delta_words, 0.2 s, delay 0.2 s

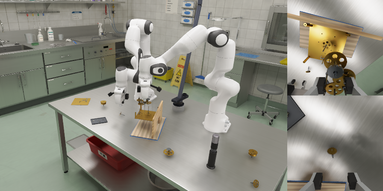R -147 758 1639, 0 100 0, 22 0 98, 44. L 27 621 1441, 1 100 0, -3 0 -100, 35. Camera 858, 1 39 92, 100 -3 0

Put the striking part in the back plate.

R right 0 L down 23 away 1 tipaway 0 close 35
